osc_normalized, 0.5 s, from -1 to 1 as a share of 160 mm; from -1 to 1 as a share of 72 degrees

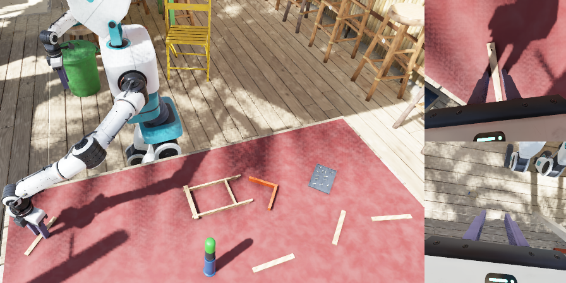R 371 -280 168, 0 0 -100, 0 100 0, 49. L 519 488 13, 0 0 -100, -80 60 0, 34. Base. Camera 91 1285 1186, -23 -66 -72, -95 31 1

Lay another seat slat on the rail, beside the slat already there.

[0.000, 0.000, 0.000, 0.000, 0.000, 0.000, 0.23, 0.004, 0.003, 0.000, 0.000, 0.000, 0.000, 1.00, 0.000, 0.000, 0.000]
